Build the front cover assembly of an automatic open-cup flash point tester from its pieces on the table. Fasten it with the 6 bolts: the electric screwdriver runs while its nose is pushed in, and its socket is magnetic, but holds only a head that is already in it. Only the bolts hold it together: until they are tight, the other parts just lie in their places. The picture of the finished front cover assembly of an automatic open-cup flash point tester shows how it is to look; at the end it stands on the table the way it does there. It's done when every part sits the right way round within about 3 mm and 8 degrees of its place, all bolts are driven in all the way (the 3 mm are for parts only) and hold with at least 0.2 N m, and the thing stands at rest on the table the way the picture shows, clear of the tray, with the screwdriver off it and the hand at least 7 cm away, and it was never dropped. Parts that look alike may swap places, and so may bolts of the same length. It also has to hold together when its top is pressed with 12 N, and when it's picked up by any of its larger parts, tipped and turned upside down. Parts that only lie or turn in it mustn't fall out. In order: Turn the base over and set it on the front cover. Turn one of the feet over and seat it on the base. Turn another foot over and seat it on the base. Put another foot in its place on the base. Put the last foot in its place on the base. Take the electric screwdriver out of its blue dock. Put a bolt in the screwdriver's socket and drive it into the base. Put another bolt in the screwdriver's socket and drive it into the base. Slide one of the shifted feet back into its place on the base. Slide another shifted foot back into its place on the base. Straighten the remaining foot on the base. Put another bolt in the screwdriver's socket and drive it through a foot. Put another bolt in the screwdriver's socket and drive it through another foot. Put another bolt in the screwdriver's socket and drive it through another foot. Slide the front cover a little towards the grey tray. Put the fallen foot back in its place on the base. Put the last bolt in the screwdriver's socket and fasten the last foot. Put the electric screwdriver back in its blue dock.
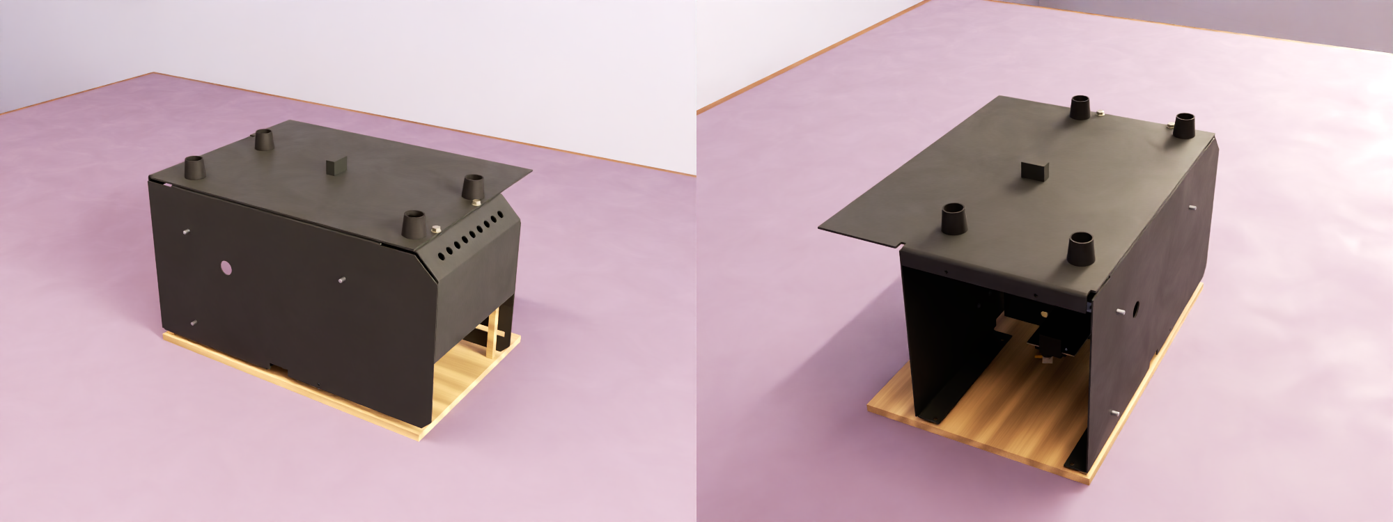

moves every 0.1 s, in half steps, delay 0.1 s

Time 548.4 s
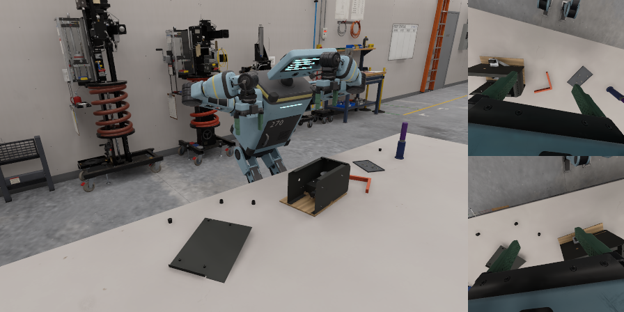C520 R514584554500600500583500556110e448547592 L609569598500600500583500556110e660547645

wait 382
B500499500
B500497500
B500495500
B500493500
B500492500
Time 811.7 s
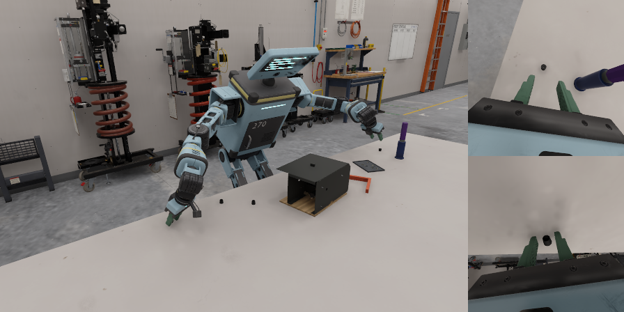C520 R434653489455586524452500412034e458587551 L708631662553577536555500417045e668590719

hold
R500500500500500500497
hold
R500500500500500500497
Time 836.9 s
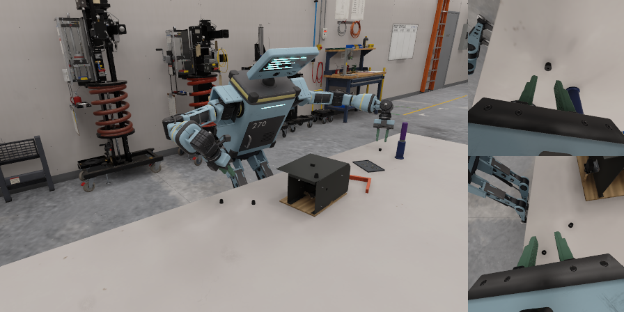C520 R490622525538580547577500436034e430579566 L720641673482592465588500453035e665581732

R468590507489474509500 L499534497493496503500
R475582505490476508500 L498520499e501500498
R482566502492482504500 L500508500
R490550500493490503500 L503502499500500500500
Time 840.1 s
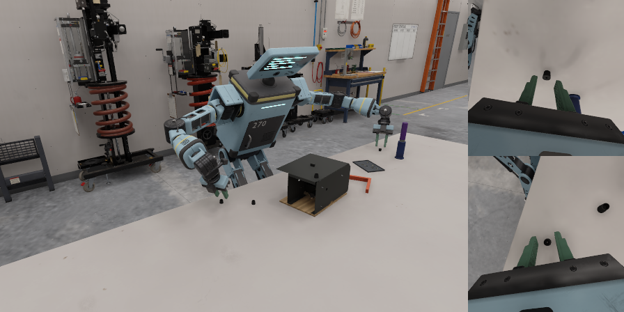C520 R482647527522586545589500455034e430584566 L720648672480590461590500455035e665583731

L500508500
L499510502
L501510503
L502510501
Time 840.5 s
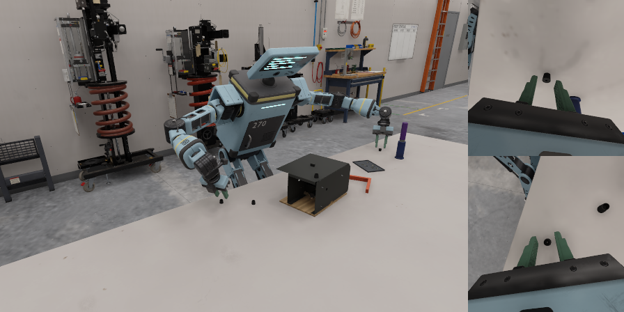C520 R482647527522586545589500455034e430584566 L720650672480590461590500455035e665584731

L500510500
L500510500
L500510500
L500510500
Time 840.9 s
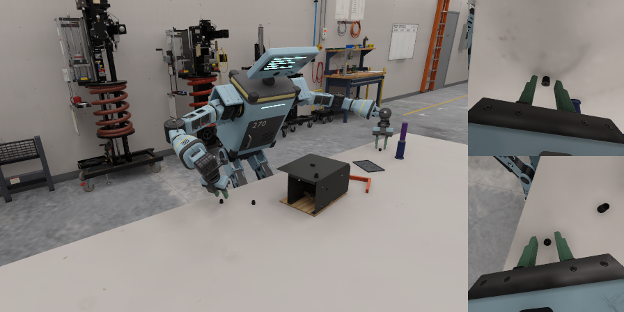C520 R482647527522586545589500455034e430584566 L720652673480590461590500455035e665585731

L500508500
L502504501
L502504501
L500504500
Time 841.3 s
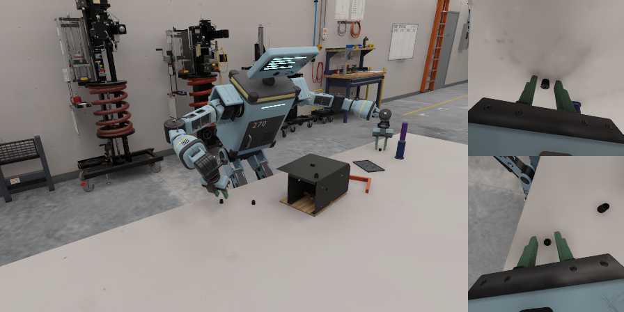C520 R482647527522586545589500455034e430584566 L721653673480590461589500455035e665586730

L500504500
L499504502
L500500500
hold
hold
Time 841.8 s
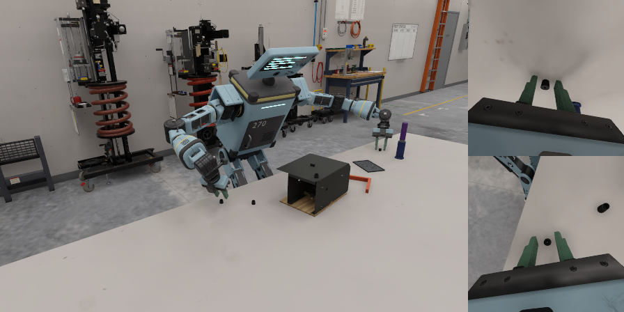C520 R482647527522586545589500455034e430584566 L721653673480590461589500455035e665586730

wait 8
L499500502
L497498501500500500497
hold
L500500500500500500497
hold
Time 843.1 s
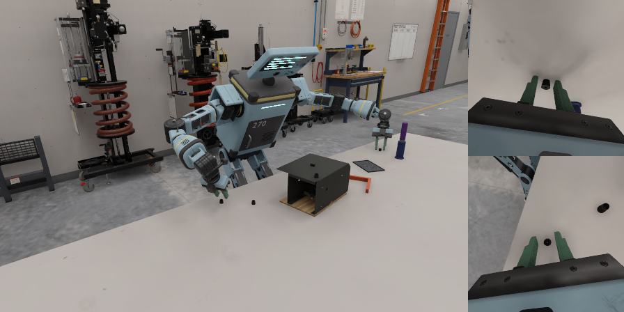C520 R482647527522586545589500455034e430584566 L720653673480590461590500455032e665586730

L501500498499500502497
hold
L500500500500500500497
hold
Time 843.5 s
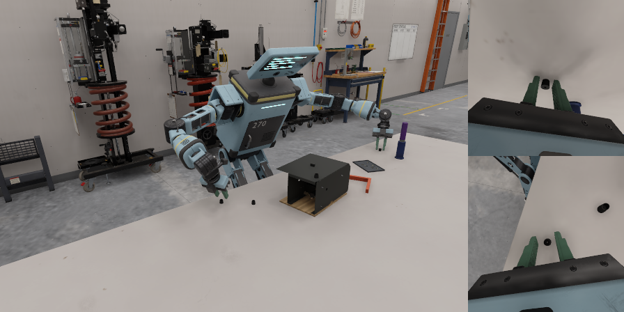C520 R482647527522586545589500455034e430584566 L720653672480590460590501455027e665586730

L499500502500500500497
hold
L500500500500500500497
hold
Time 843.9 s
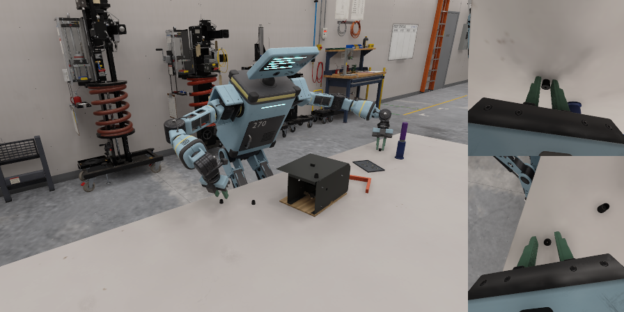C520 R482647527522586545589500455034e430584566 L720653673480590460590501455021e665586730

L500500500500500500497
hold
L500500500500500500497
hold
L500500500500500500497
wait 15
L502494501501502498500
L502488501505502496500
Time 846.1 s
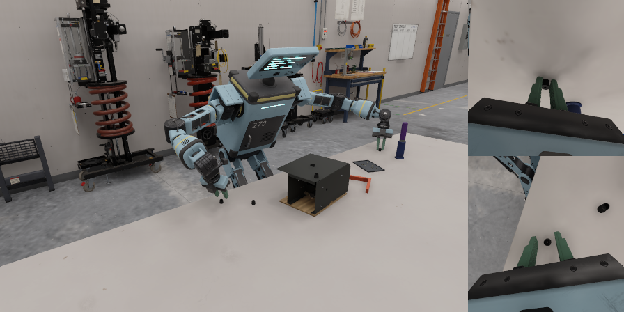C520 R482647527522586545589500455034e430584566 L720653673480590461589501455016e665586730

L501480503516506491500
L499476504527510485500
L499480504536514479500
L499488504545518473500
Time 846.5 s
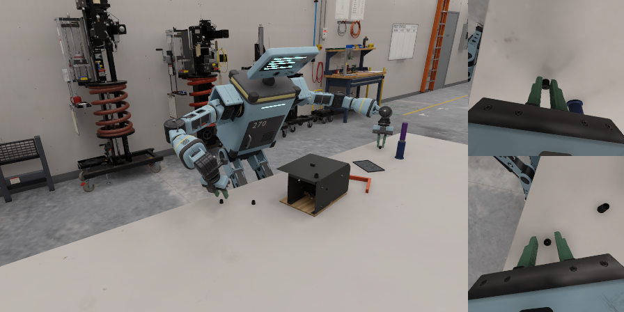C520 R482647527522586545589500455034e430584566 L720649673486596475587500450016e665583731

L499494502549520468500
L497496501548522465500
L498498499547522464500
L501500498543520462500
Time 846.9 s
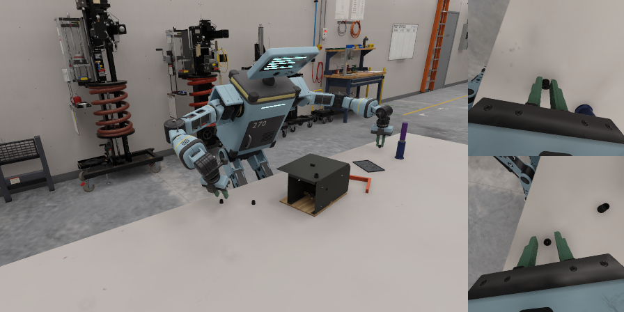C520 R482647527522586545589500455034e430584566 L720648674506600507579500439016e666584728

L501502498542520461500
L502502497543520459500
L502500494540520457500
L502500494538520456500
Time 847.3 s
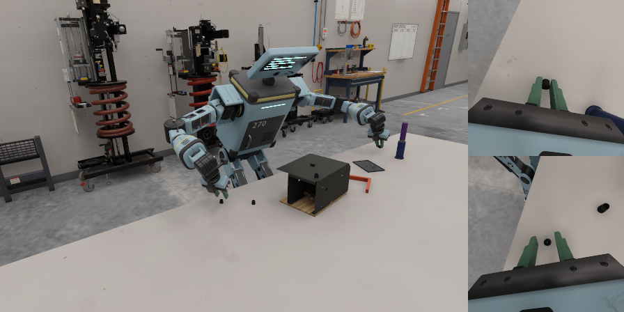C520 R482647527522586545589500455034e430584566 L720648673541583537567500426016e667588723

L502506497534518458500
L502510497528516463500
L501510498520512475500
L500510500512506486500
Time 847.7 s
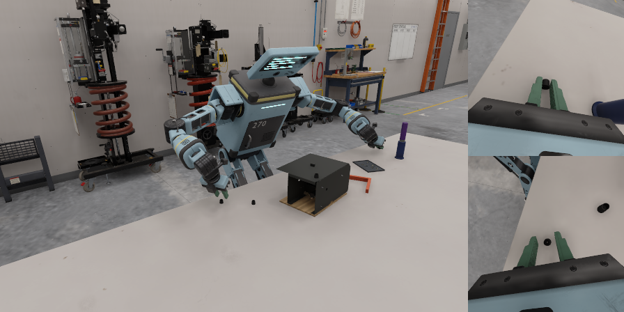C520 R482647527522586545589500455034e430584566 L721649672567558547557500418016e667594719

L502506501505502493500
hold
hold
hold
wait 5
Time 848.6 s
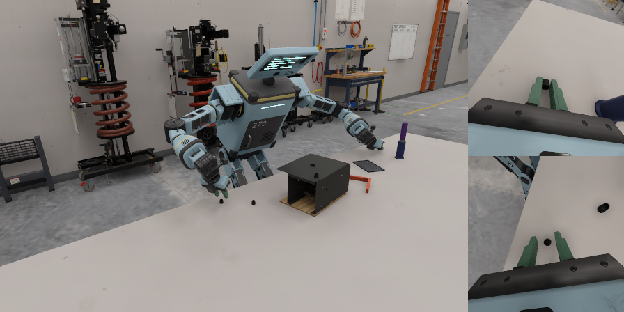C520 R482647527522586545589500455034e430584566 L721650673570553547556500417016e666596718

L500502500
L500506500
L500508500
L500508500
L500506500
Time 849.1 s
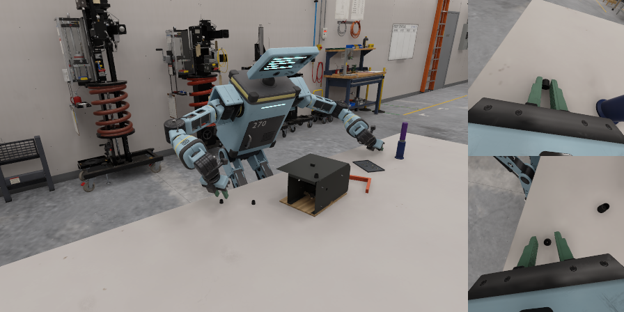C520 R482647527522586545589500455034e430584566 L721651673570553547556500417016e666597718

L500504500
L500504500
L500506500
L500500500
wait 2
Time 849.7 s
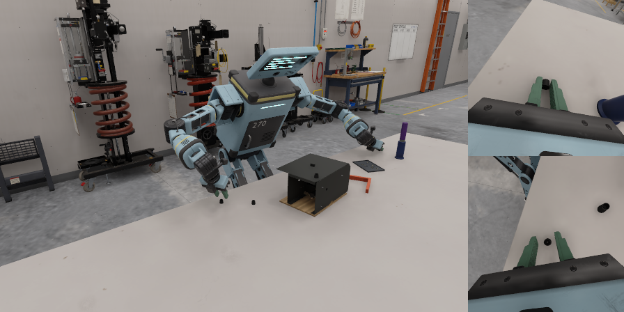C520 R482647527522586545589500455034e430584566 L721652673571553547556500417016e666597718

hold
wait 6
L500500500500500500518
hold
hold
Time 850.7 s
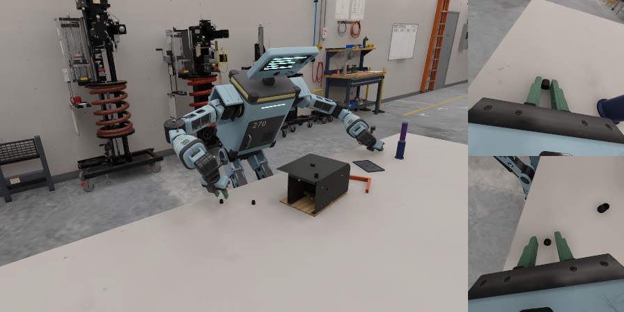C520 R482647527522586545589500455034e430584566 L721652673570553547556500417026e666597718

hold
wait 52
L500496500499500502500
L500490500495500507500
L500486500489500516500
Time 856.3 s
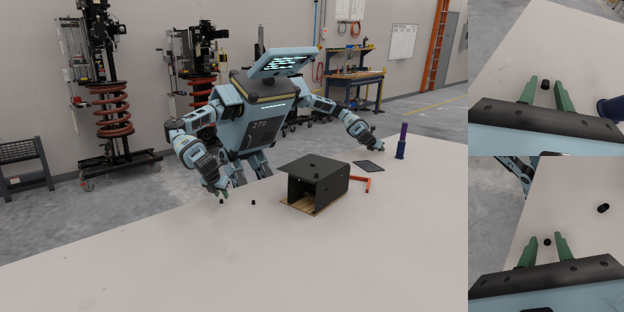C520 R482647527522586545589500455034e430584566 L721651673570554547556500417034e666597718

L498484499482500526500
L500484500478500536500
L500486500473500542500
L502486501469500544500
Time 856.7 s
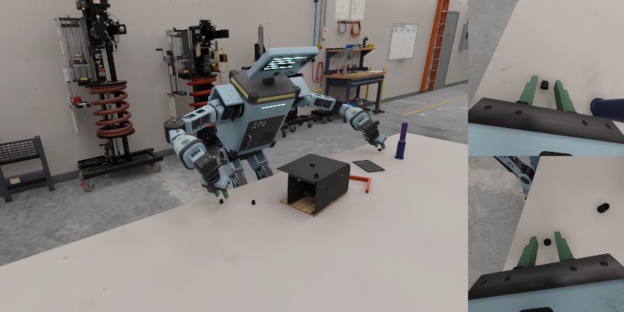C520 R482647527522586545589500455034e430584566 L721648672556574538555501417034e667591723

L502484501469500544500
L503486502471500546500
L502488501471500546500
L502492501470500543500
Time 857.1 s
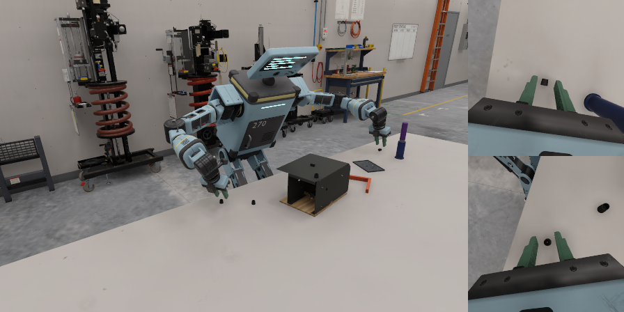C520 R482647527522586545589500455034e430584566 L721645673531593521555501417034e666584728

L501500498472500541500
L499512497476500535500
L498522499483500525500
L499522502491500513500
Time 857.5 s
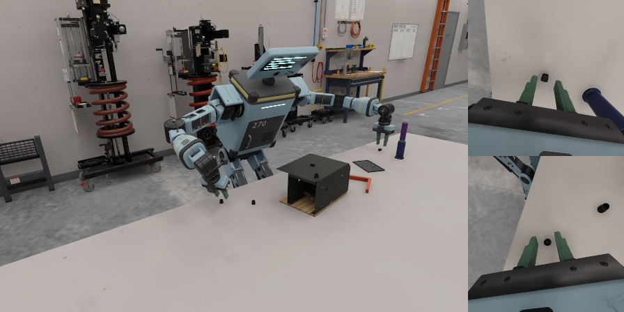C520 R482647527522586545589500455034e430584566 L721646672499600499555500417034e667584727

L498518499
hold
hold
hold
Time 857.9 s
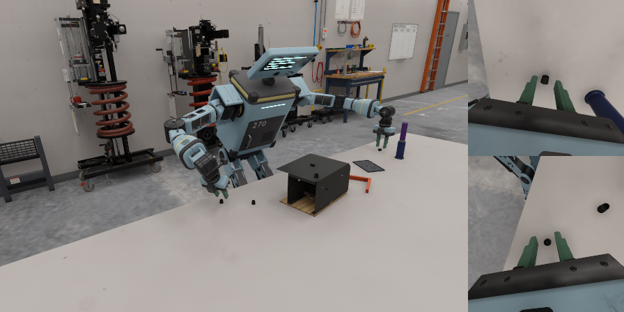C520 R482647527522586545589500455034e430584566 L721649672495600497555500417034e667585726

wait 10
L500502500
hold
hold
hold
hold
hold
hold
hold
hold
hold
L499504502
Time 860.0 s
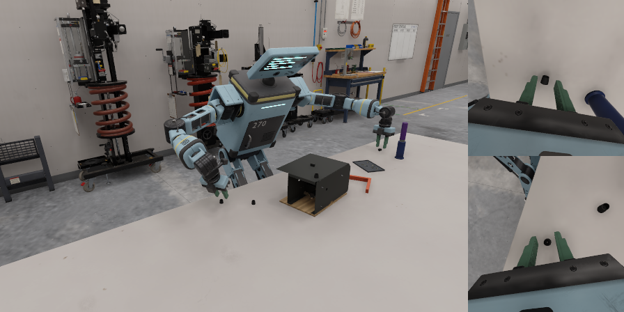C520 R482647527522586545589500455034e430584566 L721649672496600497555500417034e667585726

L499508502
L501510503500498500500
L502510501
L500508500
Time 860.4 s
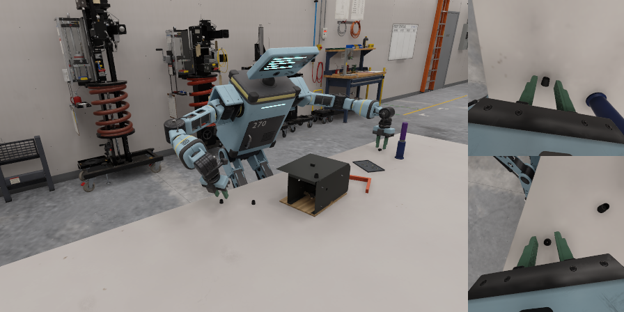C520 R482647527522586545589500455034e430584566 L721650673496600497556500417034e667586726

L500508500
L500510500500498500500
L500510500
L499508502
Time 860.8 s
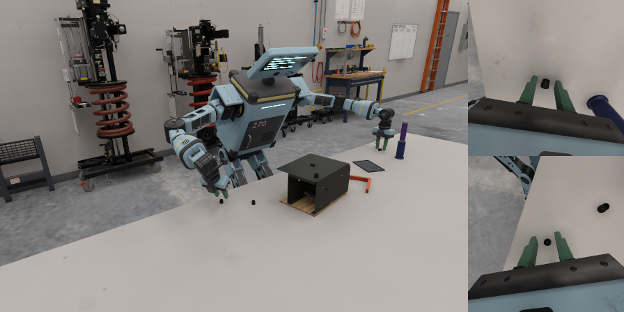C520 R482647527522586545589500455034e430584566 L721652673496600497556500417034e666586726

L497508501
L497506501
L500504500
L500504500
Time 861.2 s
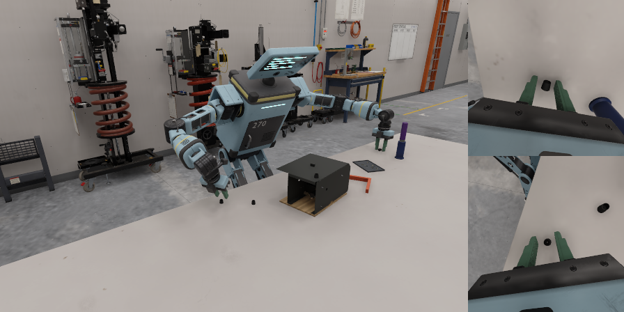C520 R482647527522586545589500455034e430584566 L721654673496600497557500418034e666587726

L500504500
L500504500
L500500500
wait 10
L499498497500500500497
hold
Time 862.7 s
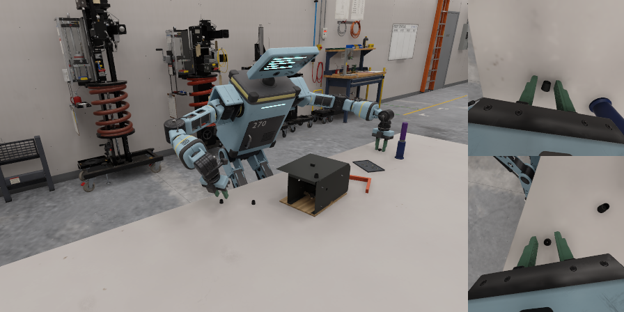C520 R482647527522586545589500455034e430584566 L721654673496600497557500418034e666587726

L500500500500500500497
hold
L500500500500500500497
L500500500
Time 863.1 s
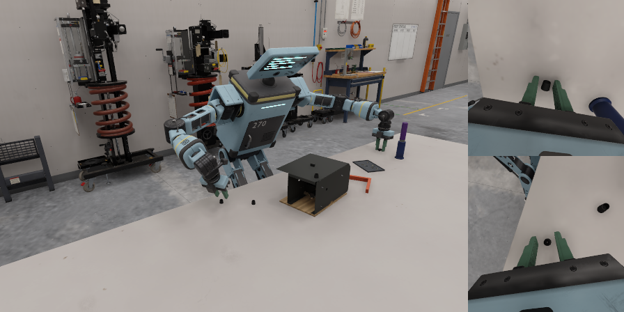C520 R482647527522586545589500455034e430584566 L721654673496600497557500418029e666587726

L500500500500500500497
hold
L500500500500500500497
hold
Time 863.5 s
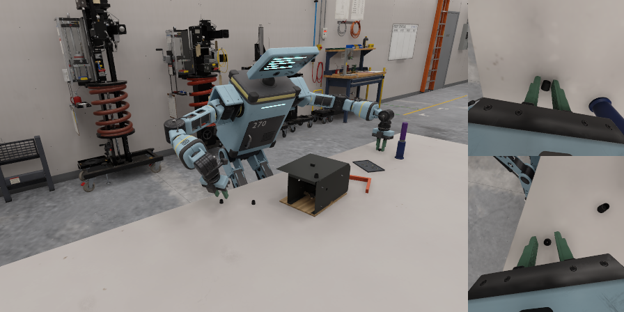C520 R482647527522586545589500455034e430584566 L721654673496600497557500418023e666587726

L500500500500500500497
hold
L500500500500500500497
hold
L500500500500500500497
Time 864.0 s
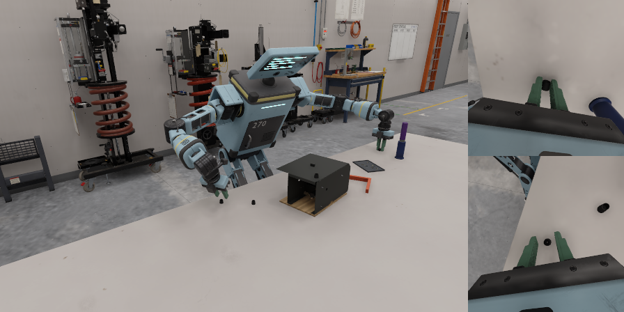C520 R482647527522586545589500455034e430584566 L721654673496600497557500418016e666587726

L500500500500500500497
hold
L500500500500500500497
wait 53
L500498500
L500490500500502500500
L499478497501506498500
L493462493503512495500
L486452488506520492500
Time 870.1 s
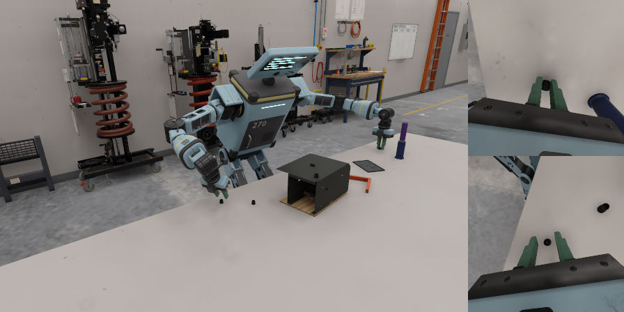C520 R482647527522586545589500455034e430584566 L720651672496600498554500416016e666586726

L483448483506528487500
L479450478506532487500
L477450474506532487500
L474452470506534485500
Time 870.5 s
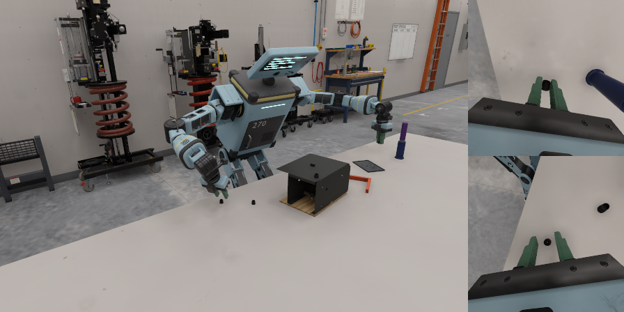C520 R482647527522586545589500455034e430584566 L716640668506600502535500406016e666582729

L474456467504534483500
L471462465503534485500
L470466462501534484500
L467470460501534484500
